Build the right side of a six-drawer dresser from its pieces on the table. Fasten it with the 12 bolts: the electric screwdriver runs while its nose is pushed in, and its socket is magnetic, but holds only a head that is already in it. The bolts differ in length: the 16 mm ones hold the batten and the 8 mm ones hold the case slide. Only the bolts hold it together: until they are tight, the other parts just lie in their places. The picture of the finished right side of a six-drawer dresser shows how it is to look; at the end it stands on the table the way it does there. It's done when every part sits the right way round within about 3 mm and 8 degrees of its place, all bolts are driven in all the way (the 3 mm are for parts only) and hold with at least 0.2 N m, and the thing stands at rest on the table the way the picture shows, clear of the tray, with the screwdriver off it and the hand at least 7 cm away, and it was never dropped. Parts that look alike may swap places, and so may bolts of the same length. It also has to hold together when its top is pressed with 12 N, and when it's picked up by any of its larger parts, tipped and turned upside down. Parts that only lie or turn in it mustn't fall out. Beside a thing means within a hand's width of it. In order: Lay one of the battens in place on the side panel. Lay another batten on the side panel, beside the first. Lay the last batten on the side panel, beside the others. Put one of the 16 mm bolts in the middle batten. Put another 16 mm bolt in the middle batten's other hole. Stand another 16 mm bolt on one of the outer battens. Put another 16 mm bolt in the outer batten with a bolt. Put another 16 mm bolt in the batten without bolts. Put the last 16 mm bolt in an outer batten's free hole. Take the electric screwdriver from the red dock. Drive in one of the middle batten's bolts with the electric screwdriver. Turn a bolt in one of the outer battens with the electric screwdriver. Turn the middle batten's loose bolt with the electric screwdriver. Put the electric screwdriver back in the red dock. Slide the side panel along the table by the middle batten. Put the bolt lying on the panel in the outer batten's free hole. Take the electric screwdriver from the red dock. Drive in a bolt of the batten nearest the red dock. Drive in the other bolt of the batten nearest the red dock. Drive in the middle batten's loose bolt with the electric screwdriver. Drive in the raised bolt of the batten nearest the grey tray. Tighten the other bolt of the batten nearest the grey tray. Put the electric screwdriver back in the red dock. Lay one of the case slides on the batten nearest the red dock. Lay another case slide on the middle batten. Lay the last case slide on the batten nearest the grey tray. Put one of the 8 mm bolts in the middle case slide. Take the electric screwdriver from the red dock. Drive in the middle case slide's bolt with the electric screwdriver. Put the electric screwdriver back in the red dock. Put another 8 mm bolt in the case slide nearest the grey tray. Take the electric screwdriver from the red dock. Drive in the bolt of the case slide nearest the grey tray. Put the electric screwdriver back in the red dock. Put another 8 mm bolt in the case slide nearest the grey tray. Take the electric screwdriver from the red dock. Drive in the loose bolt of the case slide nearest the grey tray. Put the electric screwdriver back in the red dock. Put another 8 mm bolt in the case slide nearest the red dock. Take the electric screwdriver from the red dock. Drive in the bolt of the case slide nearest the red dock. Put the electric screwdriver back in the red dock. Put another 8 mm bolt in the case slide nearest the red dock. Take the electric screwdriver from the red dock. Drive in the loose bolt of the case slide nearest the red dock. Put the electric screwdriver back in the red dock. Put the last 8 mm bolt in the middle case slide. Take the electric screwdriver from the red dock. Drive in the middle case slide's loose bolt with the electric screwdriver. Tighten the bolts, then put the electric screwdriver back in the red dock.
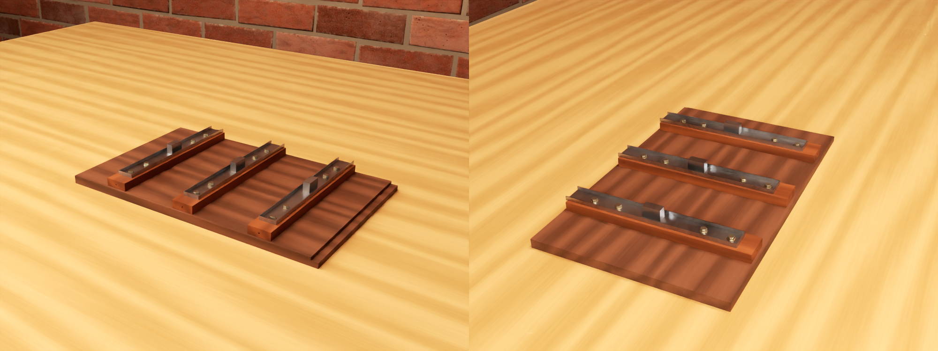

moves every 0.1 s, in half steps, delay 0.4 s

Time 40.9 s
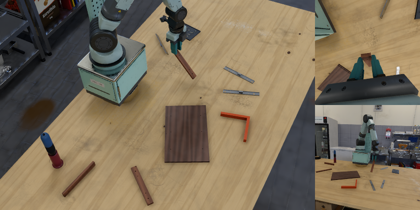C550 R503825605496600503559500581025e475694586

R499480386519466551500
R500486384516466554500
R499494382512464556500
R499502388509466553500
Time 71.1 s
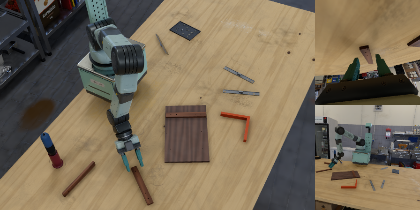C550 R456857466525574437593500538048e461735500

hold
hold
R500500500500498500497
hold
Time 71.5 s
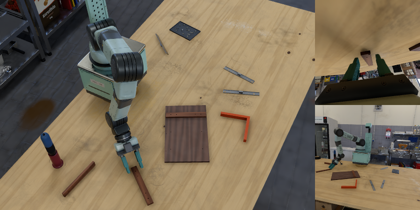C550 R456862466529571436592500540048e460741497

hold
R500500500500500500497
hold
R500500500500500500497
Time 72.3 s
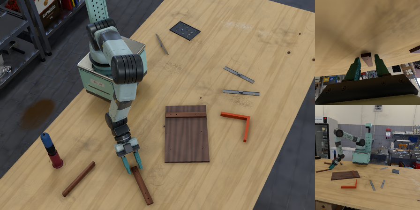C550 R456863466529571436591500541038e460743496

hold
R501500502500500500497
hold
R502500499500500500497
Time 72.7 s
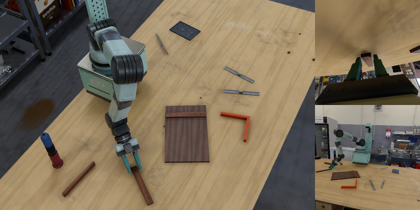C550 R455863466529571436591500541032e460743496

Re508502503
R500500500500500500497
hold
hold
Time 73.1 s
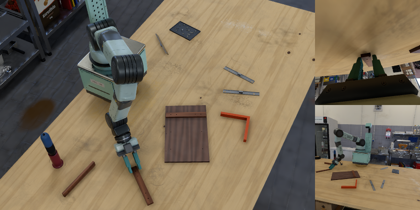C550 R456863466529571436591500541026e460743496

hold
hold
hold
hold
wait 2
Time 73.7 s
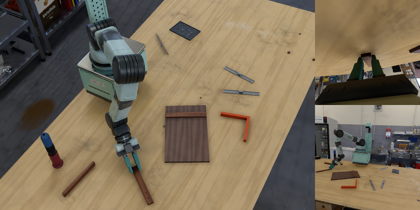C550 R456863466529571436591500541025e461743497

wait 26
R500498500
R500484500503500501500
R500464500506500504500
R503450503511500506500
R507444510517498508500
R518436520526492513500
R529426531534486517500
R540420543540480521500
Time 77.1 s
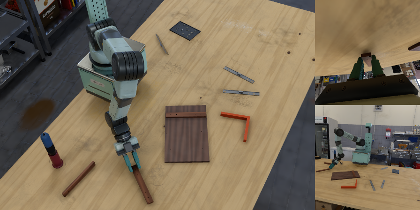C550 R456859466528572437591500541025e460739498

R545418550542476525500
R541428547536478525500
R536436536528480522500
R535444533524480520500e407478503
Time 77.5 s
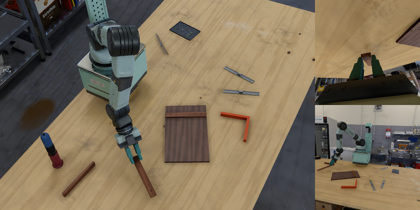C550 R459846470525584452589500545025e457717509

R545440536524476518500
R561434547524470520500
R572434553523466520500
R578438555520464519500
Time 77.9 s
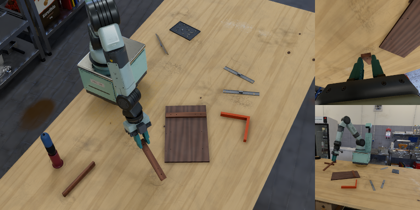C550 R468832479515596478581501558025e441701520

R579448558515462519500
R581458562514460522500
R576474571518458529500
R564488577521456541500
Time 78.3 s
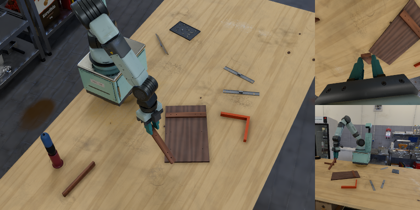C550 R479818488503600496568501573025e434698522

R547502580520458553500
R526514572518462562500e622576484
R510524561514468568500
R503530554512472569500
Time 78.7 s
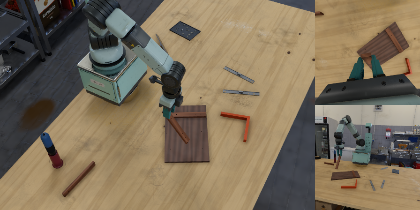C550 R495810501486599506545501589025e445700522

R499534542508476565500
R497536532504480557500
R498538521501486541500
R501538513500492524500
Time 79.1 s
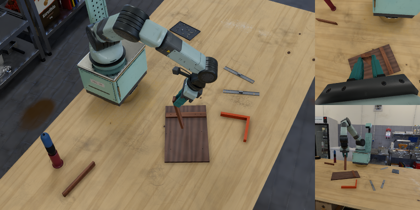C550 R502812516445583509518501598025e469714518

R504532505501498511500e523546498
R509526500
R517520499499500498500
R529516500500500496500
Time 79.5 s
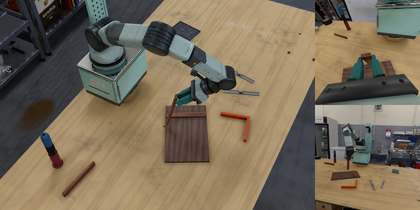C550 R502819523416554502503500600025e489734521

R536514501499500494500
R539514500500500491500
R547518501500500485500
R555522499501500478500
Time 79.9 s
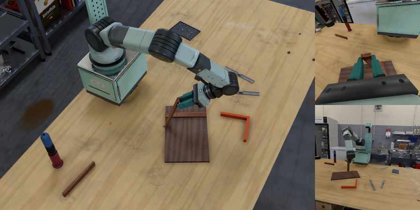C550 R504825523414550501502501600025e493741522

R562530500500500467500
R564538500500500456500
R564544500498500448500e482480484
R561544499498500444500
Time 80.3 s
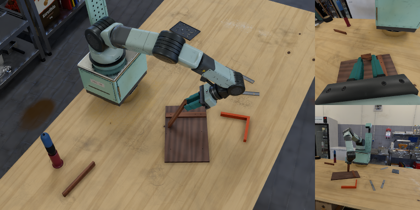C550 R512828523417556502502500600026e496745523

R559548499500500443500
R555552499500500443500
R550560499498500444500
R544564500500500447500
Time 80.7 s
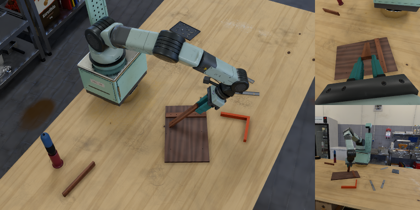C550 R525835523436576501502501600025e495744523

R533560500500500456500e480506476
R523552498500500467500
R517546499500500476500
R513542499500500485500
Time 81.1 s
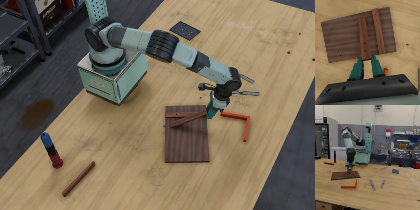C550 R536846523470595500502501600025e490739519

R509536500499500489500
R505530502500500491500
R503520501
hold
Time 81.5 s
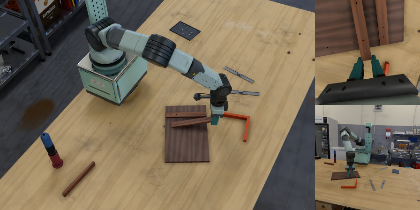C550 R542857523494600500502500600026e487741515

hold
hold
hold
hold
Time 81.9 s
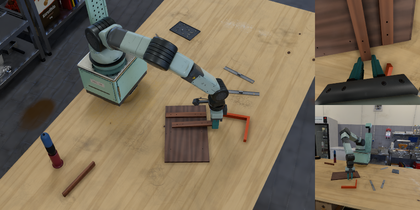C550 R543863523500600500502500600025e488744515

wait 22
R500502500500500500495
R500506500
R500510500500500500495
R499510498500500500504
R499508498500500500519
R500506500
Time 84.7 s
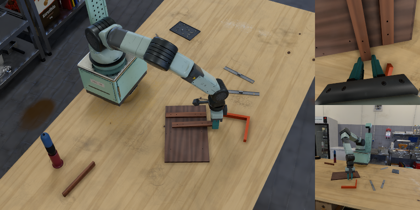C550 R543863523500600500502500600025e489744515

hold
hold
hold
hold
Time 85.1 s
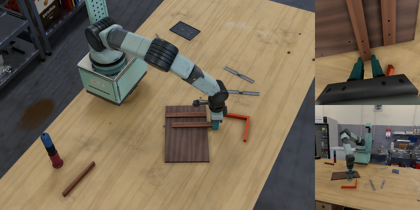C550 R543865522500600500503500600025e489746515

R497494499
R496482500
R486476502
R468482502
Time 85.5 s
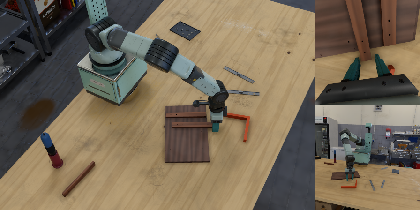C550 R543865523500600500502500600044e489746515

R449492499
R437496498e473468490
R432498500
R432500500
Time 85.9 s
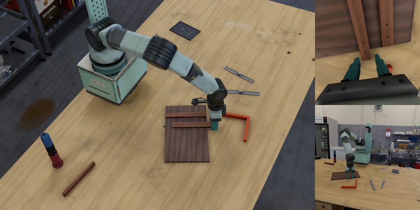C550 R541862523500600500502500600044e488743515

R439500501
R450500501
R465502501
R476508500
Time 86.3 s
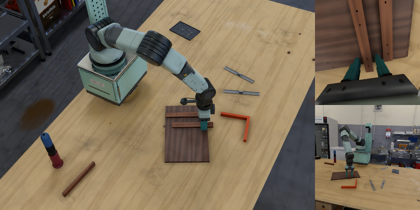C550 R528861523500600500502500600044e483736514

R489508501
hold
hold
R500500500500500500495
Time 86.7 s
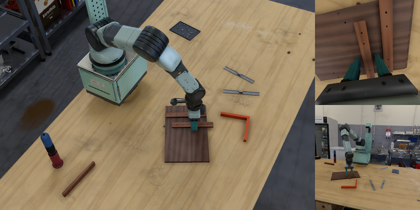C550 R519862523500600500503500600044e481732514

hold
R500500500500500500495
R500500500500500500495
hold
R500500500500500500495
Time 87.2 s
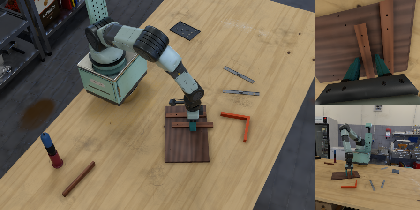C550 R518863523500600500502500600044e481732514

hold
R500500500500500500495
hold
R500500500500500500495
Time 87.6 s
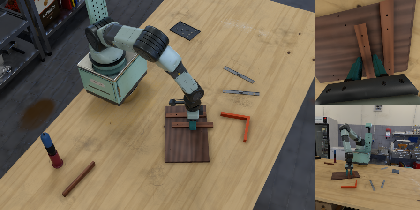C550 R518863523500600500502500600034e481732514

hold
R500500500500500500495
R500500500500500500504
hold
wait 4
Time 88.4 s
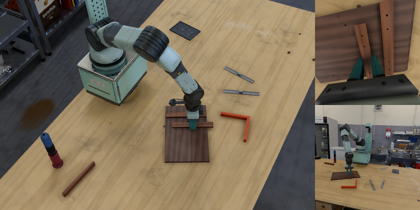C550 R518863523500600500502500600025e481732514

hold
R500490500
R497480497
R489480485e474486487
R479490474
R472496469
R472500469
R477500473
R485500481
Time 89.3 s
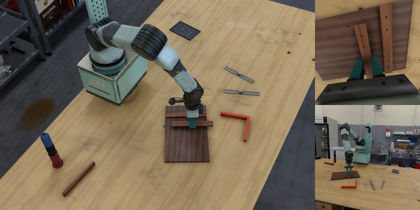C550 R517860522500600500502500600025e478730514

R491500491
R496500495
hold
hold
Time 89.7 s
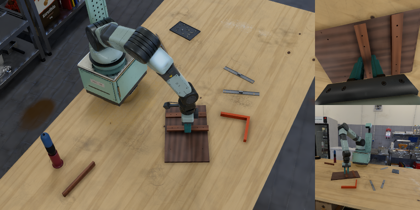C550 R512859516500600500502500600025e473729510

hold
hold
hold
hold
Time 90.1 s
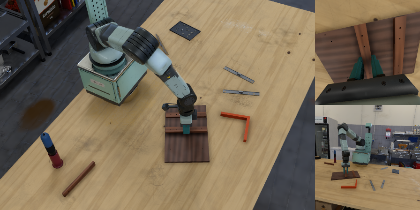C550 R511859515500600500502500600025e472729509

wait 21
R500502500
R501510502
R501516502
R501514502
R500510500
R500508500
R500508500
hold
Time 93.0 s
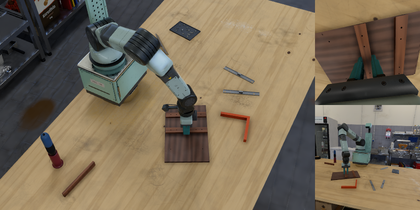C550 R511861515500600500502500600025e473730510

hold
hold
hold
hold
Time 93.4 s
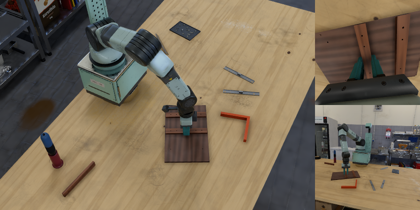C550 R511863515500600500502500600025e474731510

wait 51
R500502500
R500500500500500500516
hold
hold
hold
hold
hold
R500492500
R500472500
R497456493499506498495
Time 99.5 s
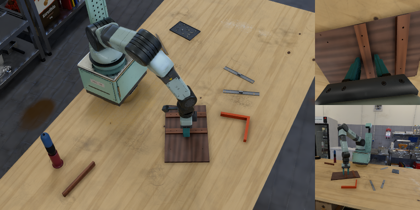C550 R511863515500600500502500600041e474731510

R490450478499522498500
R479456459501542497495e450466492
R469462442500562496494
R461468430498574495500
R455472426498578495500e457472498
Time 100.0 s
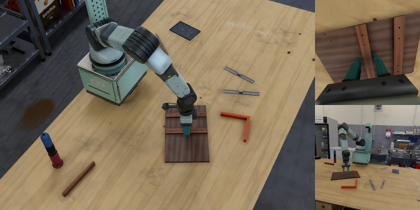C550 R511858514501600499504501600041e472727510

R453476425498580495500
R449480427496580495500
R446482430494578496500
R442484432494578496500e477484504
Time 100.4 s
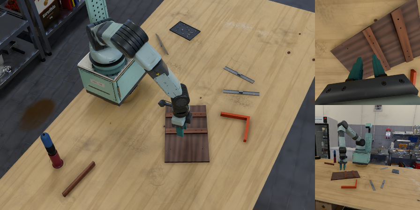C550 R505850504503600498542501591030e463720510

R439486433495578498500
R433486436495578498500
R432488439493578499500
R428490438494580501500
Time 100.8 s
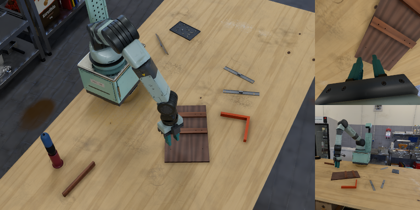C550 R494845488504600493585500553030e456715510

R430490442495578502500
R424492445495578502500
R420494446493578503500e492506493
R416498451494578505500
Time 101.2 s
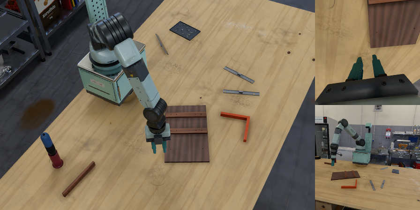C550 R480842475500599488600500500030e452713511

R413500454495580504500
R413500458495578504500
R410502462496578506500
R407502465497580508500
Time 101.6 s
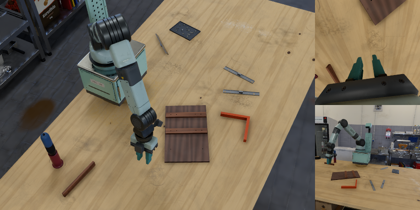C550 R465841464491599486584500446030e451713510

R406504468499580507500e477528473
R403504470499580507500
R401508477501578506500
R400510480501578506500
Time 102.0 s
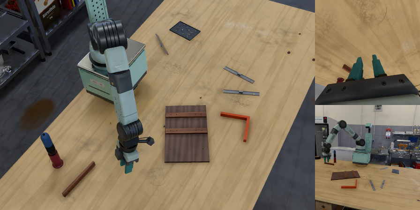C550 R446841455481598491542500409030e449717507

R398512483501578506500
R399514487501578506500
R397516492502578505500
R396518495504576505500e433556469
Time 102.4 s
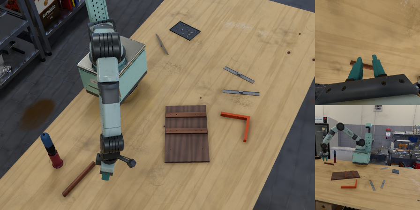C550 R426842450475597504486501401030e443723501

R398520498504574505500
R407522503504568505500
R423524504503558503500
R435530503503546501500
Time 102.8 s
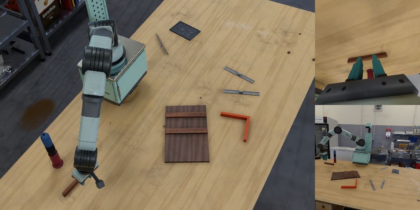C550 R405844447478596519435500424030e434733494

R459532501503530501500
R477532502503516501500
R496524500500504500500
hold
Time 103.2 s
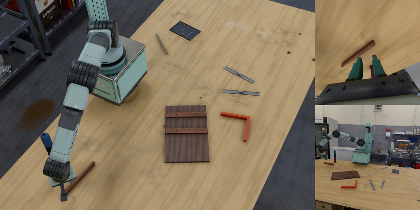C550 R386849448488594531407500464030e420745489

R502504499
R500500500
hold
hold
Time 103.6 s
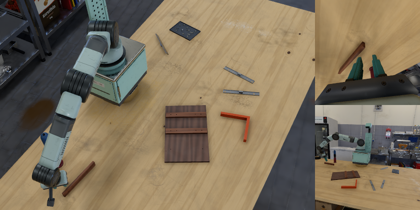C550 R380855448492594534402500478030e415753488

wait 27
R508500503496510500500
R518502511490526498500
R530502517484540499500
R533502520479548498500
R536502521478552501500e507442516
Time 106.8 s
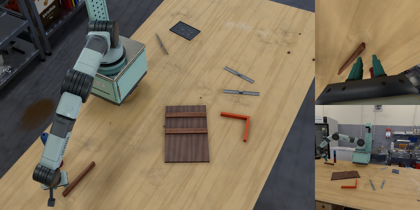C550 R380855448492594533403500477030e415753488

R534502522479552503500
R535502524479552503500e533456514
R533502524480552505500e553464511
R527502521482548508500e557474509
